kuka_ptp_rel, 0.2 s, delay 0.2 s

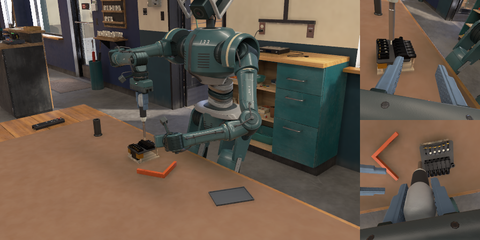R joints 83 22 -82 104 85 -97 80, 406 -34 272, 0 0 -100, 2 -100 0, 35. L joints 28 33 -42 79 116 -85 86, 383 81 149, -38 -88 -29, -92 40 0, 51. Torso joints 465. Base. Camera 1211 1233 722, -59 -74 -33, -77 63 -3

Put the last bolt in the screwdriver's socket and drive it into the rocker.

R: PTP_REL {A1 -1.52, A2 0.67, A3 -0.97, A4 -0.06, A5 -1.74, A6 1.33, A7 -0.72}
R: GRIP(0.3)
L: PTP_REL {A1 -0.07, A2 0.19, A3 0.06, A4 0.24, A5 -0.01, A6 0.02, A7 0.08}
L: GRIP(71.5)
